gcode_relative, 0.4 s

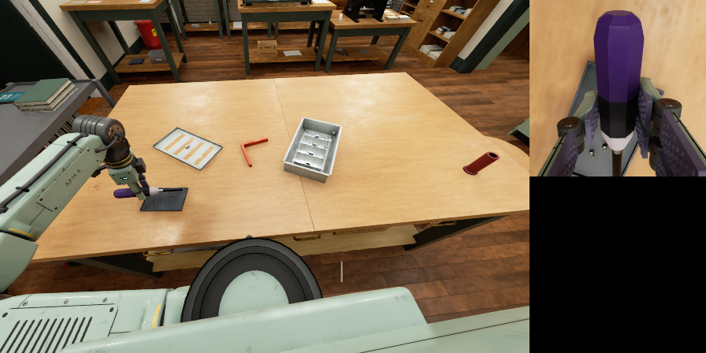R 597 364 826, -4 16 -99, 97 25 0, 30. Base. Head -8 54. Camera 229 -10 1341, 58 -8 -81, -14 -99 0

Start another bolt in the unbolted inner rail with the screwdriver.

G91 G1 X-0.6 Y-3.7 Z0.2 A0.0 B0.4 C0.0 S0.0
